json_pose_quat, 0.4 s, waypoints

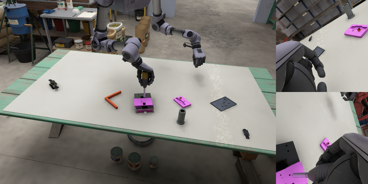R 321 -223 175, 25 -21 -95, 28 95 -14, 25, tips 15 26 124, 22 66 126, 5 66 125, -12 59 122, -31 61 109. L 419 269 122, 13 -12 -98, -75 64 -18, 0, tips 15 -35 108, 22 -58 109, 5 -43 74, -11 -40 66, -27 -38 59. Base. Camera 939 -1028 827, -52 63 -58, 76 65 1
{"right": {"position": [0.321, -0.223, 0.175], "rotation": [0.139, 0.132, 0.978, -0.089], "gripper": 0.025, "thumb": [0.015, 0.026, 0.124], "index": [0.022, 0.066, 0.126], "middle": [0.005, 0.066, 0.125], "ring": [-0.012, 0.059, 0.122], "little": [-0.031, 0.061, 0.109]}, "left": {"position": [0.419, 0.269, 0.122], "rotation": [0.036, -0.419, 0.904, -0.081], "gripper": 0.000, "thumb": [0.015, -0.035, 0.108], "index": [0.022, -0.058, 0.109], "middle": [0.005, -0.043, 0.074], "ring": [-0.011, -0.040, 0.066], "little": [-0.027, -0.038, 0.059]}, "base": [0.000, 0.000, 0.000]}

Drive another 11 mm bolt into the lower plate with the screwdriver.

{"right": {"position": [0.321, -0.223, 0.176], "gripper": 0.011, "thumb": [0.021, 0.065, 0.107], "index": [0.020, 0.042, 0.117], "middle": [0.004, 0.053, 0.119], "little": [-0.032, 0.062, 0.109]}, "left": {"rotation": [0.035, -0.420, 0.903, -0.081], "index": [0.021, -0.057, 0.109], "ring": [-0.011, -0.040, 0.065]}}
